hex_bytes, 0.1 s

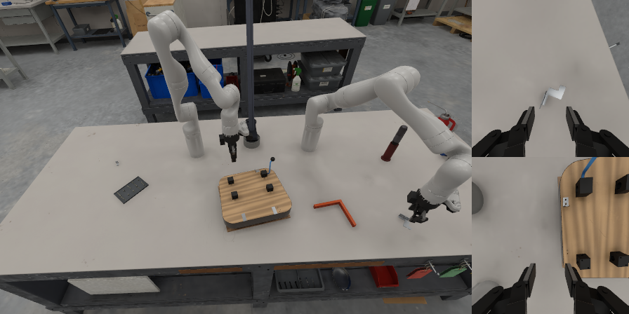R -51 757 776, 1 100 -1, 14 -1 -99, 45. L 679 846 492, 8 99 8, -41 11 -91, 49. Camera 929, -3 71 71, 100 5 0

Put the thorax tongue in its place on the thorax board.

7027AC7B88018068557857F680580483281693C6E6
